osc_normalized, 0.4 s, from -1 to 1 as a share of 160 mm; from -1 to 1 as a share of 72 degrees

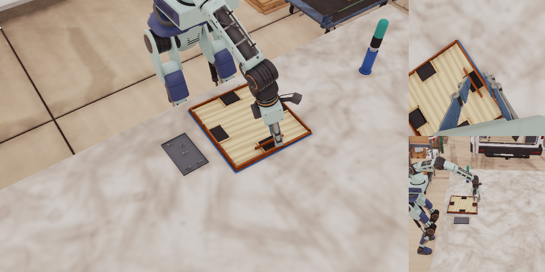R 647 -97 78, 10 24 -97, 92 -38 0, 40. Base. Camera 1214 -738 1099, -53 34 -78, 56 83 -1

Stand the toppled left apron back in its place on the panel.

[-0.114, -0.012, -0.109, -0.167, 0.037, 0.221, 0.49, 0.000, 0.000, 0.000]
